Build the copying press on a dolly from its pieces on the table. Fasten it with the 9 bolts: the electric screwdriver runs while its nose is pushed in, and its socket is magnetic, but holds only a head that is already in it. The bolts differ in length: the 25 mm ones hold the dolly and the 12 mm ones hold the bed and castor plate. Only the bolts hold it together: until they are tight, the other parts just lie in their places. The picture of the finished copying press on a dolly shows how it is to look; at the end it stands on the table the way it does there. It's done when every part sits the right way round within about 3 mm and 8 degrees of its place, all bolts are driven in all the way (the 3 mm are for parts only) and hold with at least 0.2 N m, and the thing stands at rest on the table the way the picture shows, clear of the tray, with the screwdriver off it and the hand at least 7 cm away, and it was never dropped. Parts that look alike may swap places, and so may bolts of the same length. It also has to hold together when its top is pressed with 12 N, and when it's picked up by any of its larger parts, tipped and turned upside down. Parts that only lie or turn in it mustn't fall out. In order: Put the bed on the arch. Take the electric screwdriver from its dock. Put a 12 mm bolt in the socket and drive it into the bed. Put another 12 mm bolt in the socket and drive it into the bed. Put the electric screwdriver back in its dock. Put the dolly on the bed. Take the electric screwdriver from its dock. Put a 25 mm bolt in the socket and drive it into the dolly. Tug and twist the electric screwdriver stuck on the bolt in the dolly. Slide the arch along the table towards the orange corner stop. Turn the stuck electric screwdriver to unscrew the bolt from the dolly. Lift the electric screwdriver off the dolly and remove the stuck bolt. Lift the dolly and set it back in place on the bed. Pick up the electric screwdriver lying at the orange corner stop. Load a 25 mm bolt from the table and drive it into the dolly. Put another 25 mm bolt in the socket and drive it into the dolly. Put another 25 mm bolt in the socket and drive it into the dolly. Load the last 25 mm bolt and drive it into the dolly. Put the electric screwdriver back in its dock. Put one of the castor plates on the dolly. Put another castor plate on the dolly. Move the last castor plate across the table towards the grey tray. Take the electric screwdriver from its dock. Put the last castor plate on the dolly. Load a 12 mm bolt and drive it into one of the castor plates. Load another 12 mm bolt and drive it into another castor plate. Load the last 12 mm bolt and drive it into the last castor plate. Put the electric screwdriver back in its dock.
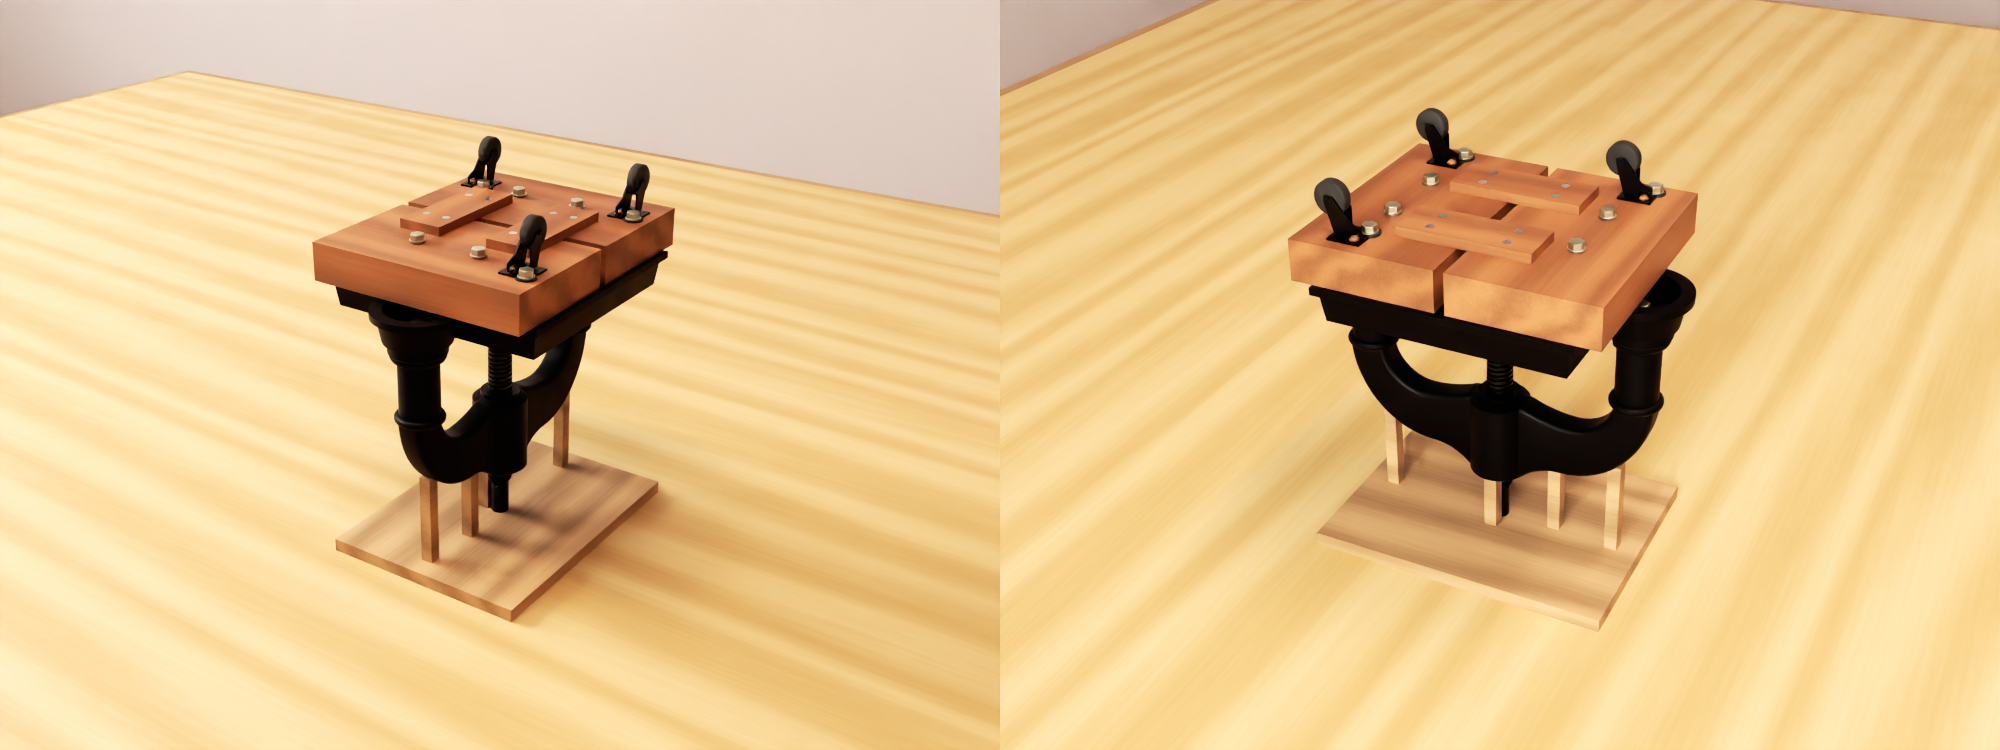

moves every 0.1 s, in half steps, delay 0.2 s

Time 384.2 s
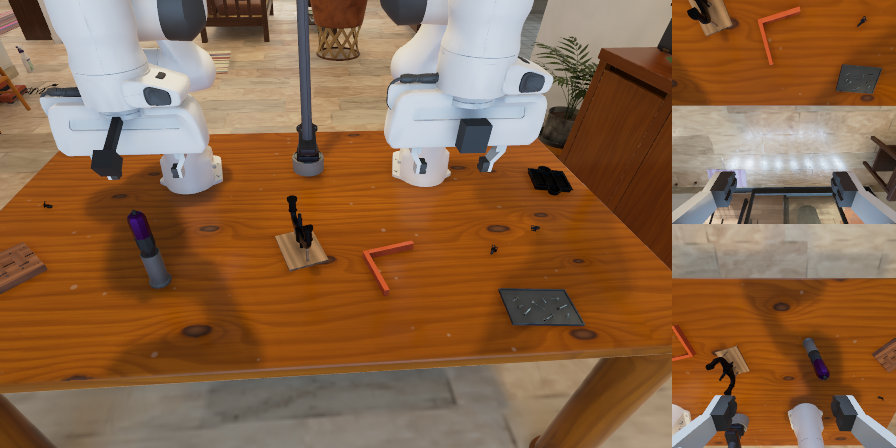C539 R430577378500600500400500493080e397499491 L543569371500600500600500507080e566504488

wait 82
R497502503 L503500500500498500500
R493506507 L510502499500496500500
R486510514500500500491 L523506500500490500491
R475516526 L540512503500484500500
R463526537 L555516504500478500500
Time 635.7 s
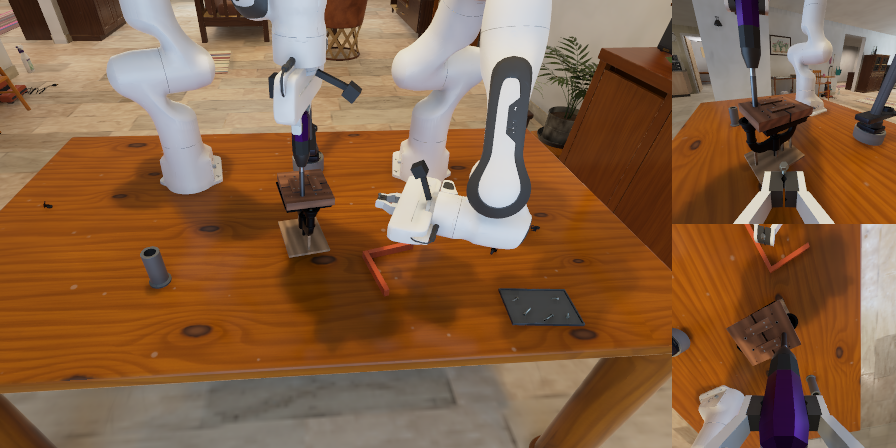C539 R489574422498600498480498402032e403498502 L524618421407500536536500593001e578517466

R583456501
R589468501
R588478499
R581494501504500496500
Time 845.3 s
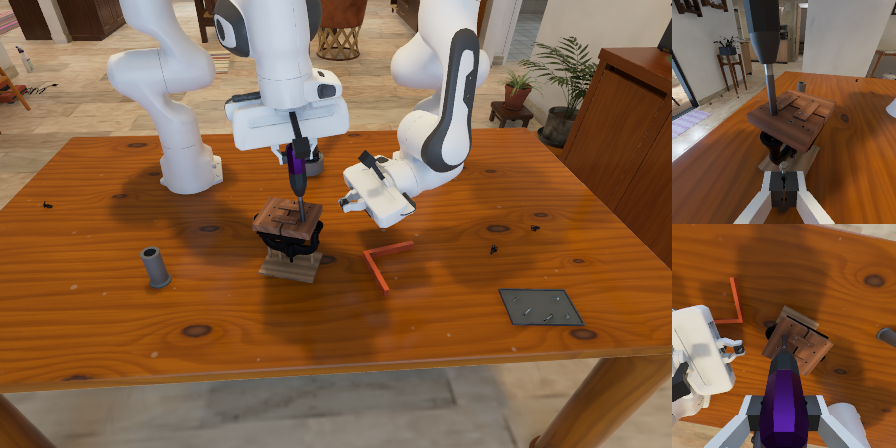C539 R483587410505600505403506475032e405500494 L505625425409521463463500593001e564504488

hold
hold
hold
hold
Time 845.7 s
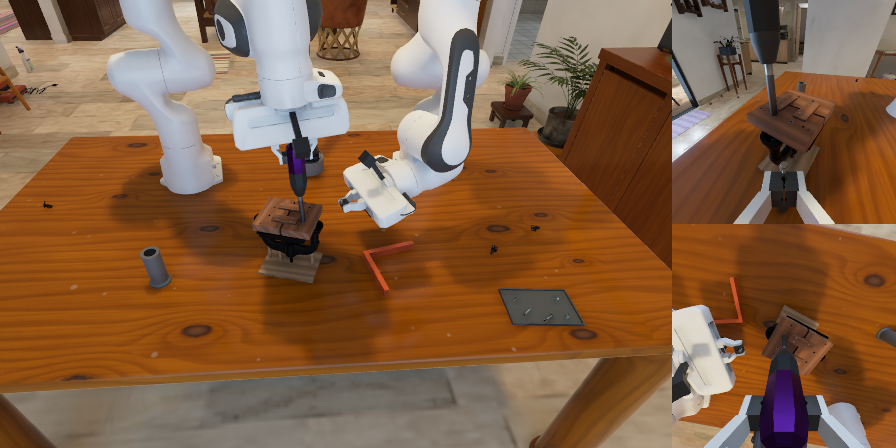C539 R483587410505600505403506475032e405500494 L505625425409521463463500593001e564504488

hold
hold
hold
hold
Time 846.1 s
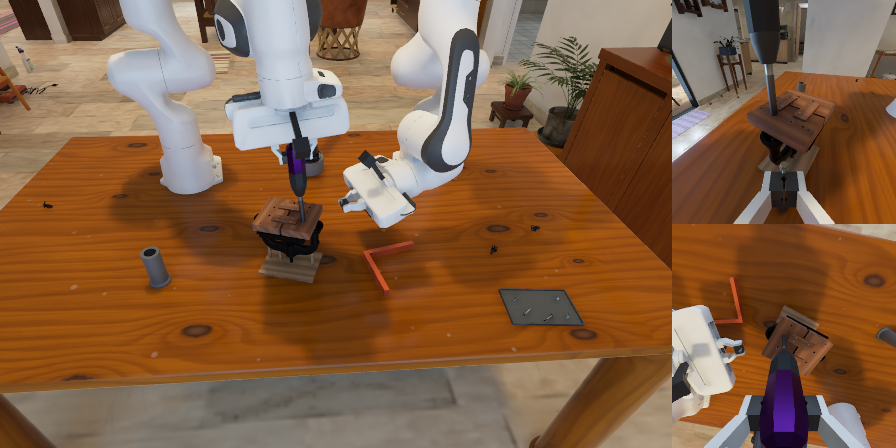C539 R483587410505600505403506475032e405500494 L505625425409521463463500593001e564504488

hold
hold
hold
hold
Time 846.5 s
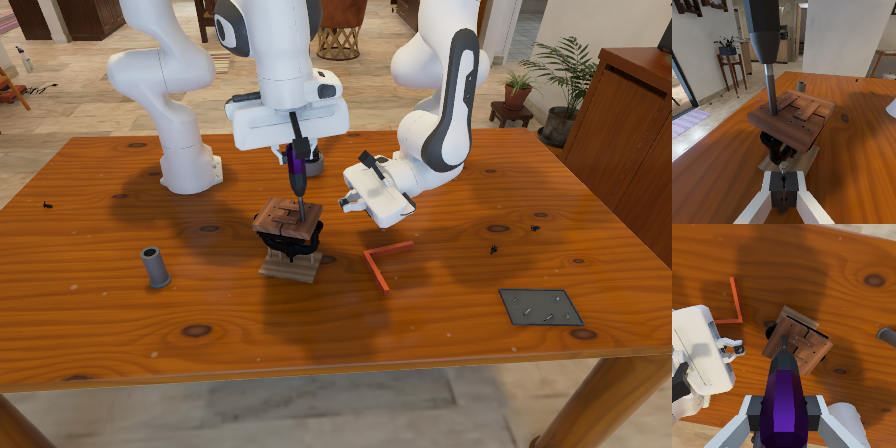C539 R483587410505600505403506475032e405500494 L505625425409521463463500593001e564504488

hold
hold
hold
hold
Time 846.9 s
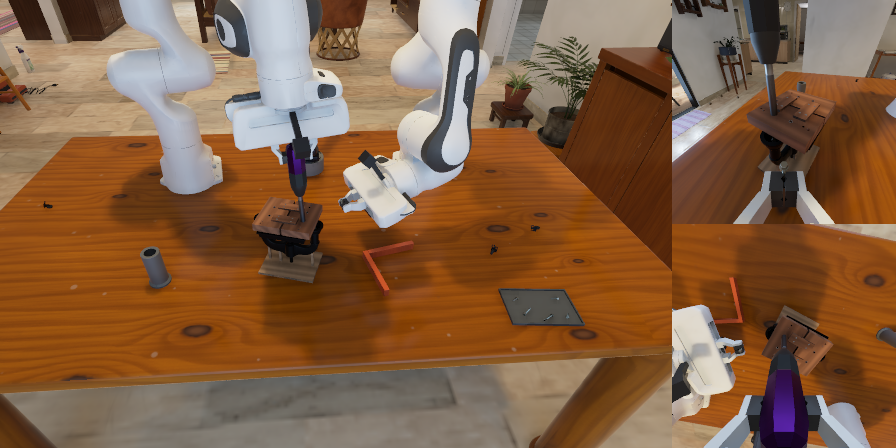C539 R483587410505600505403506475032e405500493 L505625425409521463463500593001e564504488

hold
hold
hold
hold
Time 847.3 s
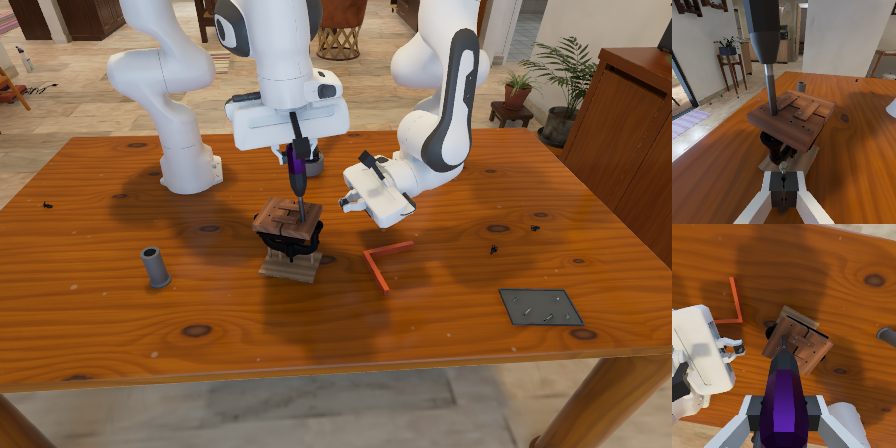C539 R483587410505600505403506475032e405500493 L505625425409521463463500593001e564504488

hold
R500500500
R500498500
hold
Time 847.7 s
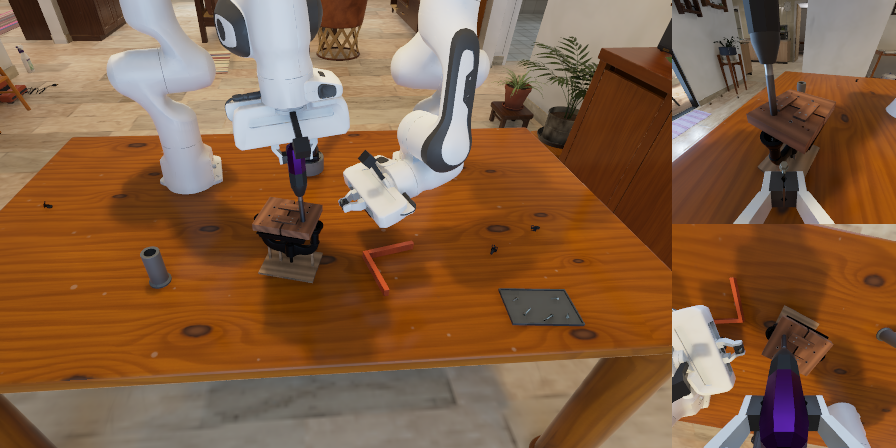C539 R483587410505600505403506475032e405500493 L505625425409521463463500593001e564504488

hold
hold
hold
hold
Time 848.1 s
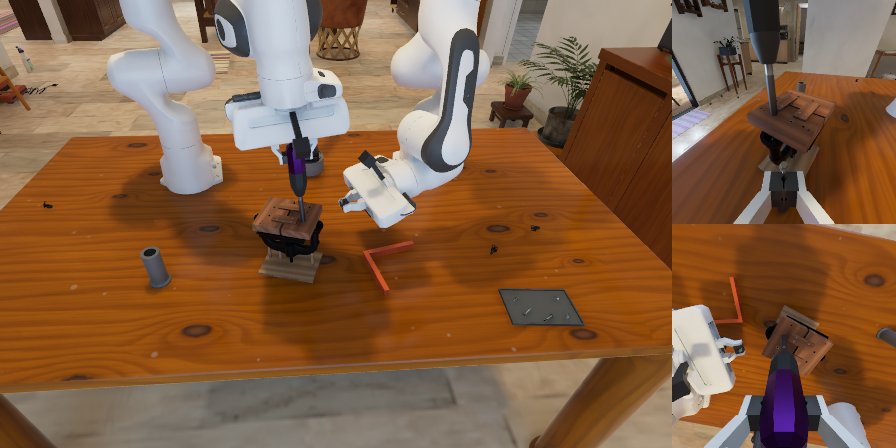C539 R483587410505600505403506475032e405500494 L505625425409521463463500593001e564504488

hold
hold
hold
hold
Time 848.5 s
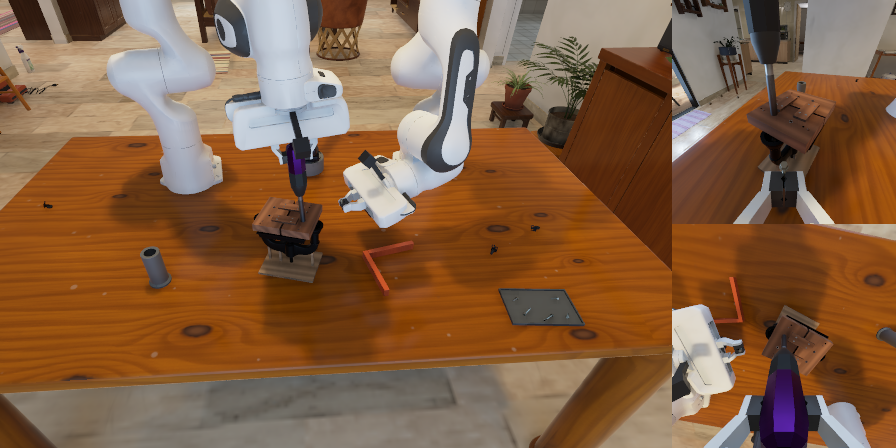C539 R483587410505600505403506475032e405500494 L505625425409521463463500593001e564504488

hold
L501498501
L506498503
L513496504
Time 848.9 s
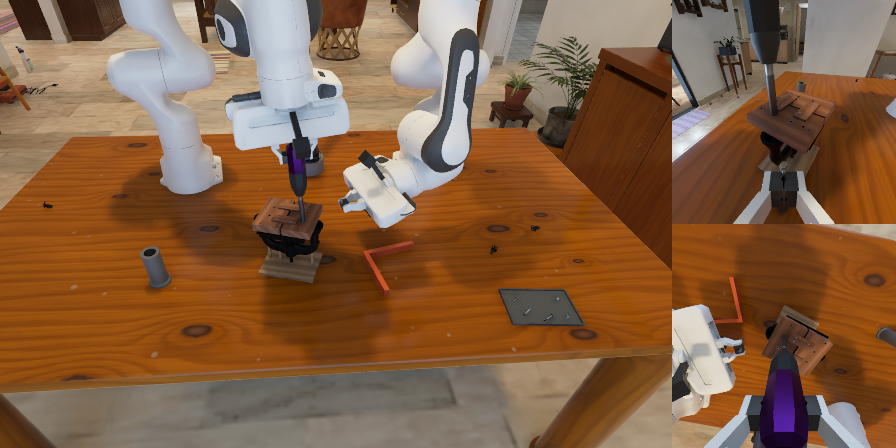C539 R483587410505600505403506475032e405500494 L505625425409521463463500593001e564504488

L517496506497502500500
L520494503493506499500
L521494501489510497500
L518494493484514496500
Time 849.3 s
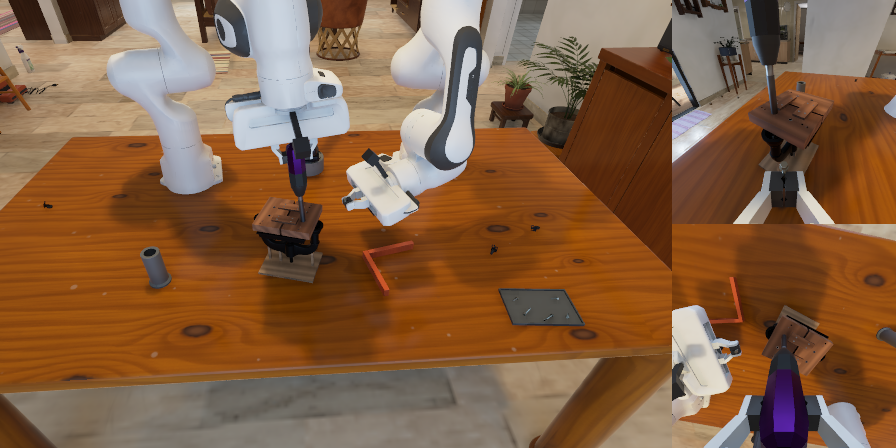C539 R483587410505600505403506475032e405500494 L507624426409521464463501593001e565504489

L510496484479518496500
L501498476476520496500
L497500472473520496500
L491498469472520497500
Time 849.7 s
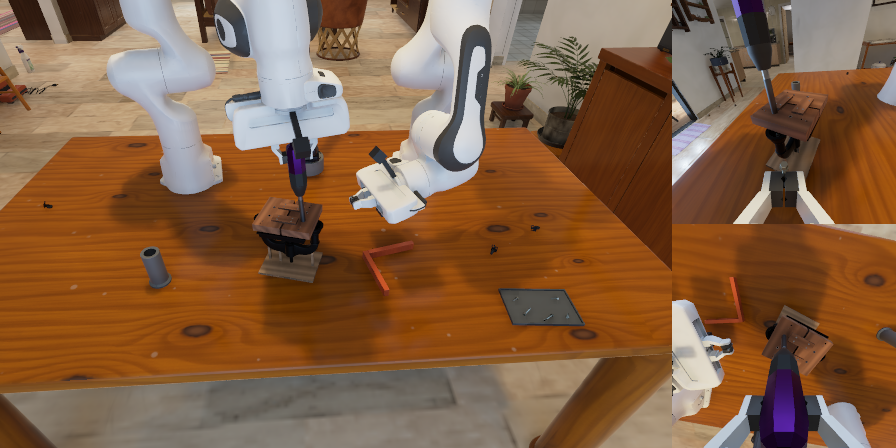C539 R483587410505600505403506475032e405500494 L511623425406519471473513595001e567504488

L486498469473520499500
R500498500500500497490 L484500470473520499500
R499498499500500497490 L484502470473520499500
R500498500500500497490 L481502470472520500500
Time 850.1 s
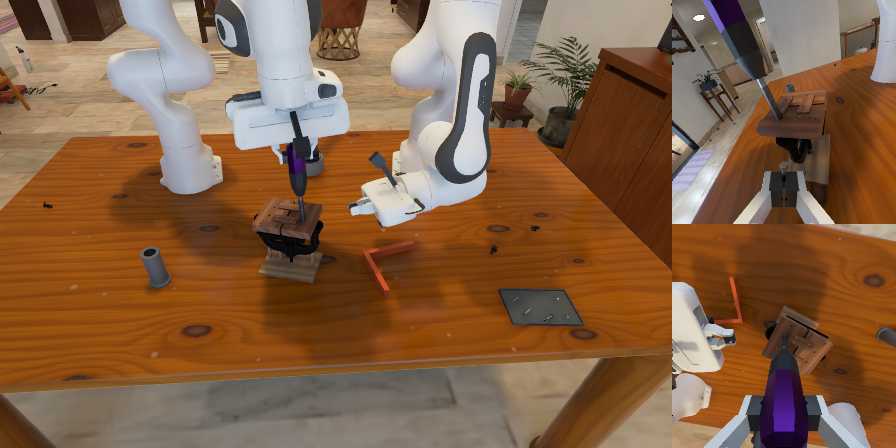C539 R483587410505600504403506475032e405500494 L509623418403517482488534593001e568507481

R501498499501500499490 L480500472473520502500
L481500473472520503500
R500498500 L481500473472520503500
L479502473473520504500
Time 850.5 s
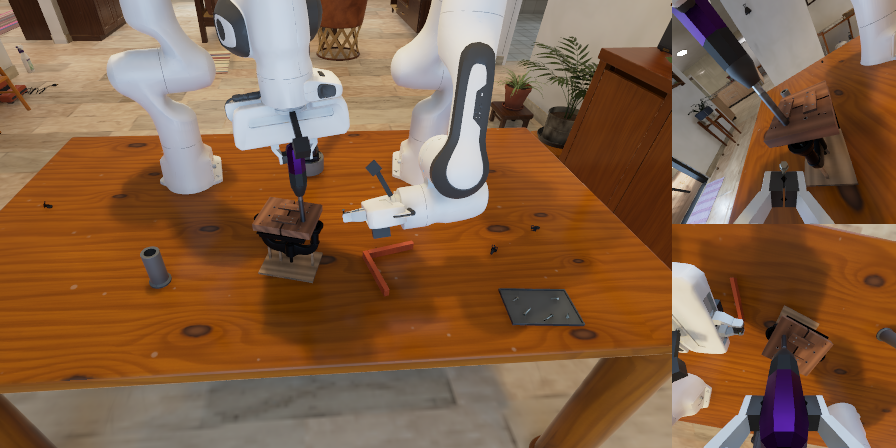C539 R483587410505600505403506475032e405500494 L505623412401514494503553585001e567512473

L479502473472518506500
L479504473472518506500
L477502475472518506500
L476502476472518509500
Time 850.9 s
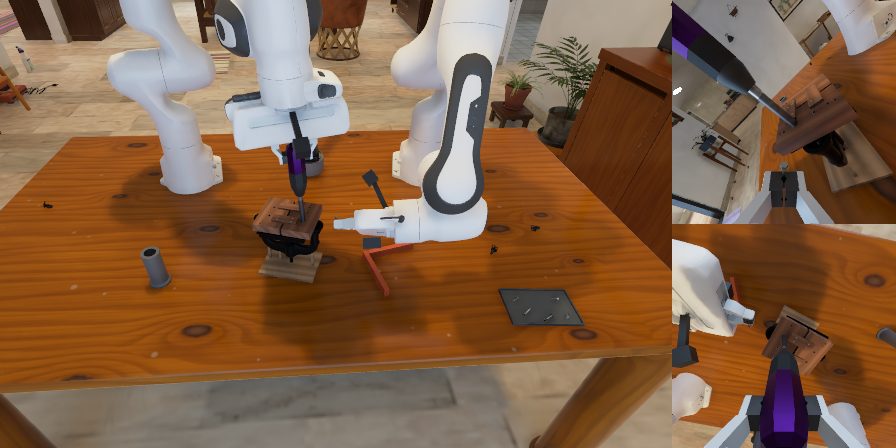C539 R483587410505600505403506475032e405500493 L501623406401511507513570570001e566517466

L476502476473518510500
L474504475473518510500
L473502476472518511500
L472502478473516513500
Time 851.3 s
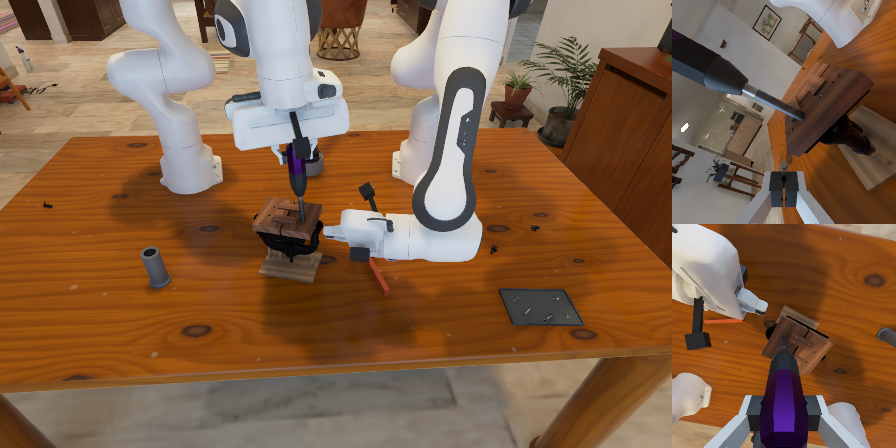C539 R483587410505600505403506475032e405500494 L496624401402508519517584551001e565524460

L472500478473516513500
L470500482473516513500
L472500486473516516500
L470500490476516516500
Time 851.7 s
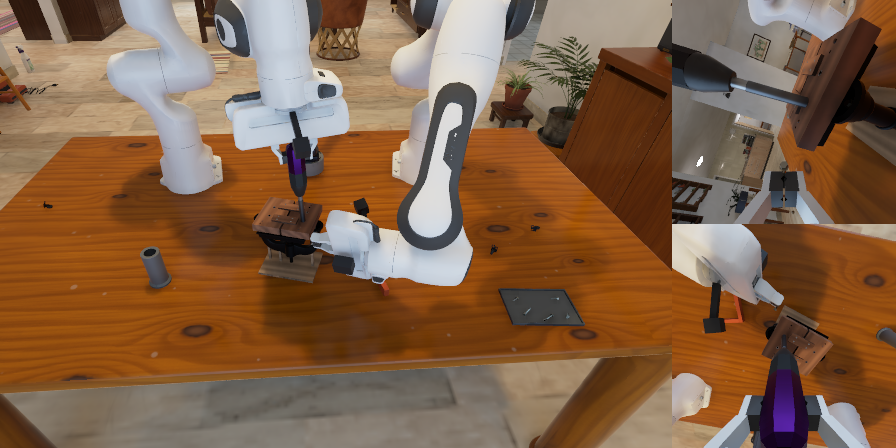C539 R483587410505600505403506475032e405500494 L490624396405504531514594530001e564531454

L469500495477514514500
L467500502479512513500
L472502506485510510500
L476502507490506507500
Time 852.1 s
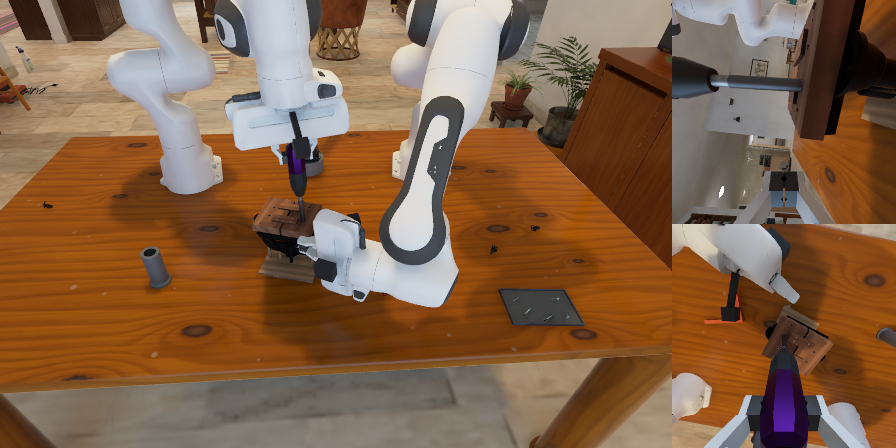C539 R483587410505600505403506475032e405500494 L482624394410501543505600508001e561539449

L479500510493504504500
L482500513
L485500513
L485500510
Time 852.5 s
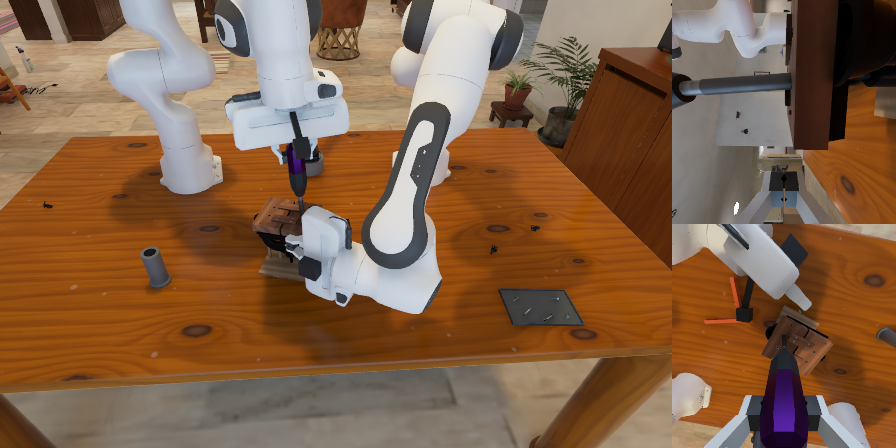C539 R483587410505600505403506475032e405500494 L477625395412500547500600500001e559541448

L487500507
L492500506
L497500503
hold
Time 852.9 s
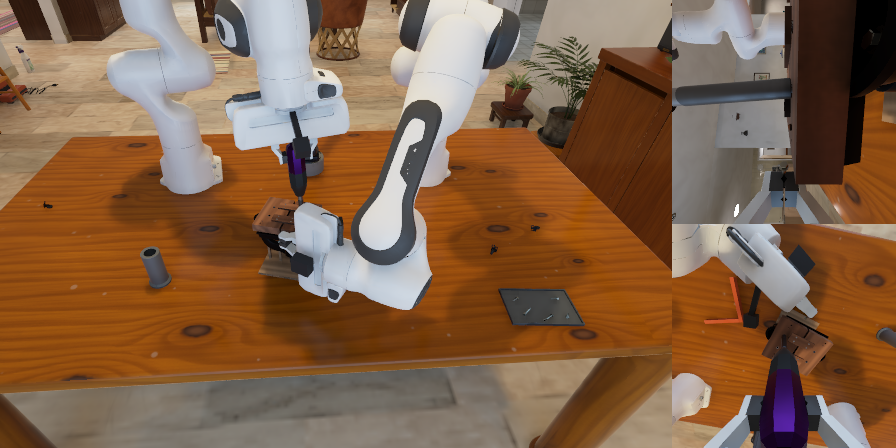C539 R483587410505600505403506475032e405500494 L474625397412500547500600500001e558540449

L500500500
hold
hold
L500500500
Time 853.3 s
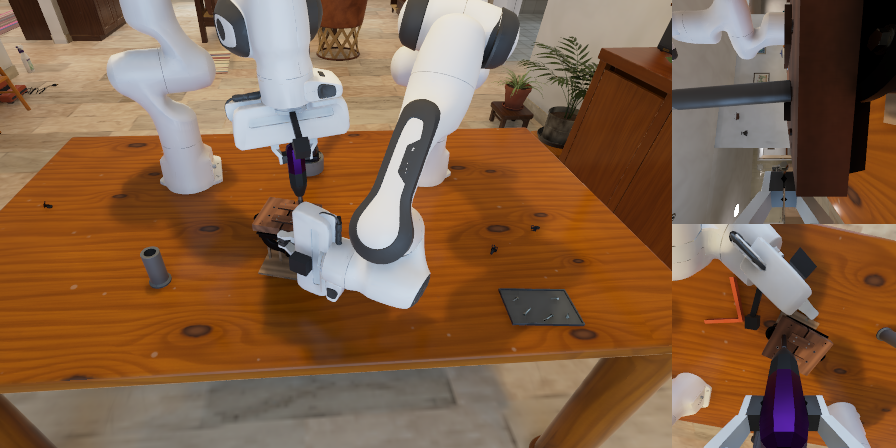C539 R483587410505600505403506475032e405500494 L474625398412500547500600500001e558540449

hold
hold
hold
hold
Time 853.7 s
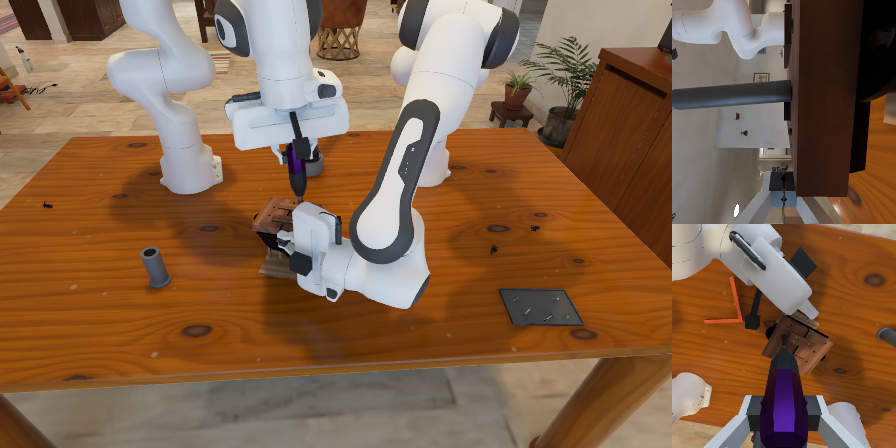C539 R483587410505600505403506475032e405500493 L474625398412500547500600500001e558540449

hold
hold
hold
hold
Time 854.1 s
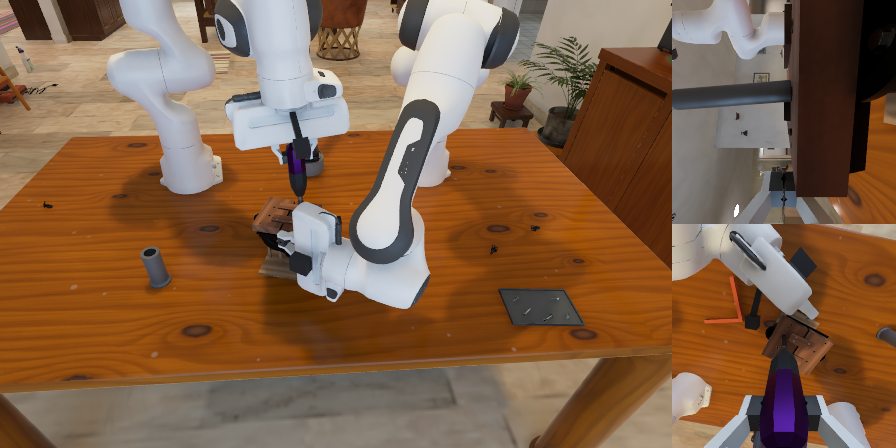C539 R483587410505600505403506475032e405500493 L474625398412500547500600500001e558540449

hold
hold
hold
hold
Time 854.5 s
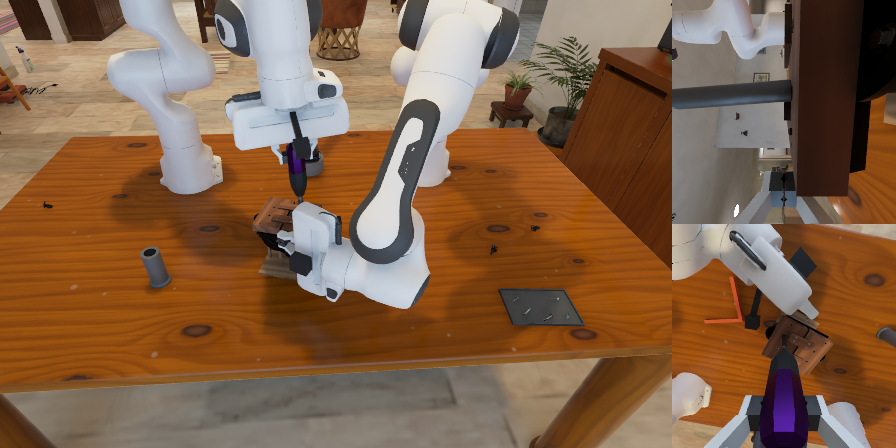C539 R483587410505600505403506475032e405500494 L474625398412500547500600500001e558540449

hold
hold
hold
hold
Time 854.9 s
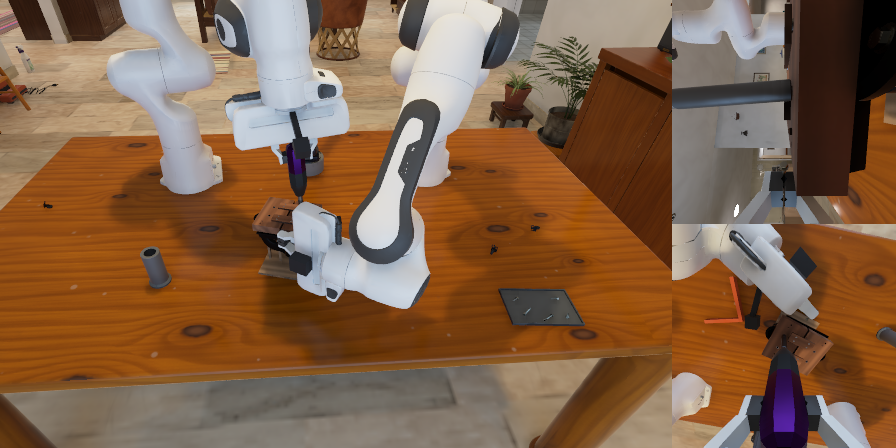C539 R483587410505600505403506475032e405500494 L474625398412500547500600500001e558540449

hold
hold
hold
hold
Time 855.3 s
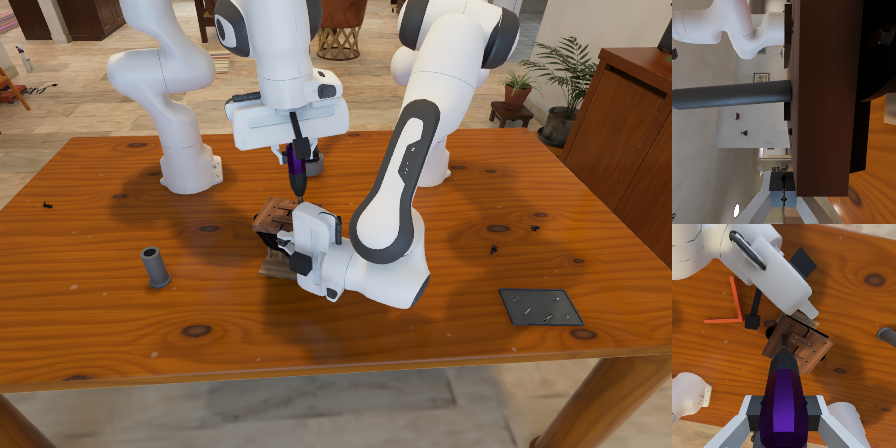C539 R483587410505600505403506475032e405500493 L474625398412500547500600500001e558540449

hold
hold
hold
hold
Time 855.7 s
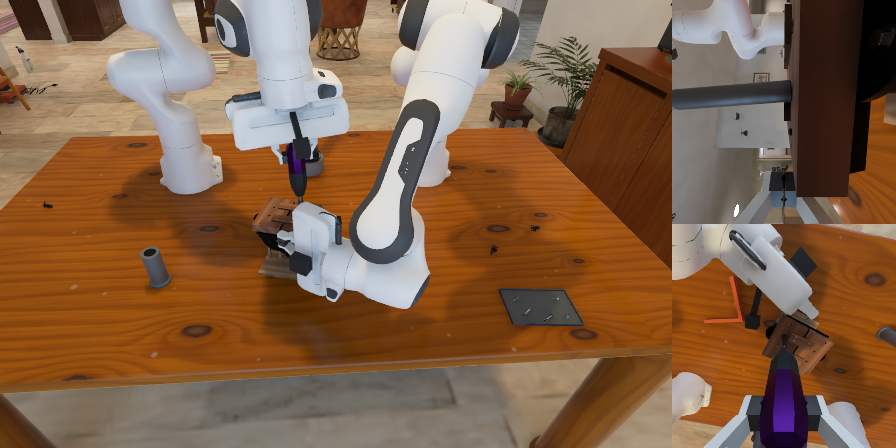C539 R483587410505600505403506475032e405500493 L474625398412500547500600500001e558540449

hold
hold
hold
hold
